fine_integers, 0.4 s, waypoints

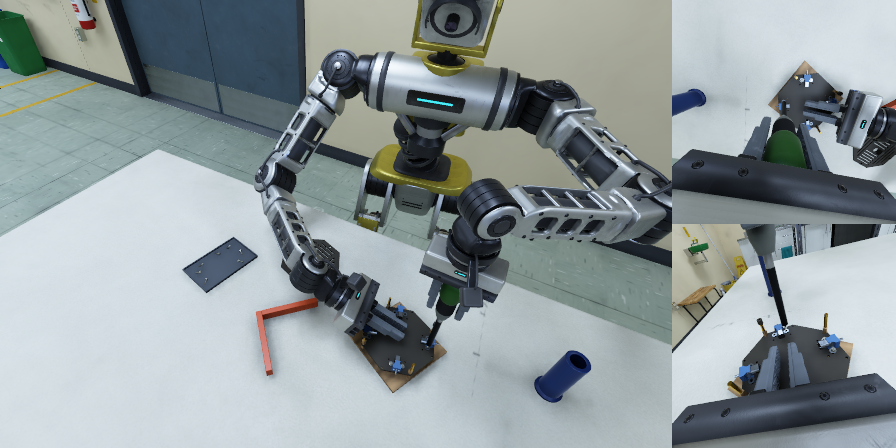R 465 44 41, 5 92 -38, 100 -5 1, 13. L 475 106 170, 2 -1 -100, -17 -99 0, 36. Base. Camera 856 24 658, -70 -21 -68, -32 95 4
46458,4359,4054,-15299,-14728,-10368,1263,47485,10573,16956,31257,-2667,253,3646,0,0,0

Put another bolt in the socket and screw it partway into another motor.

46445,4361,4062,-15298,-14730,-10368,1263,47481,10610,16510,31259,-2662,255,2650,0,-8,-2
